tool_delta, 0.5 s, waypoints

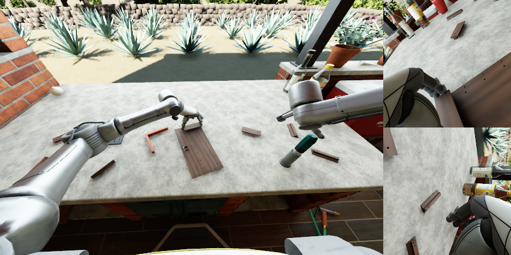R 502 389 370, 64 67 -37, 31 22 93, 104, tips 9 -10 133, 25 112 135, 6 113 135, -11 113 131. L 0 537 529, 2 100 1, -93 2 -36, 92, tips 10 2 135, 26 -106 136, 7 -105 136, -11 -47 60. Base. Camera 560, 0 72 69, 100 0 0

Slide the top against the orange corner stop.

R500500500t500500500i500500500m500500500r500500500 L516558499500500496485t499480502i499510502m500510500r500500500 B500500500
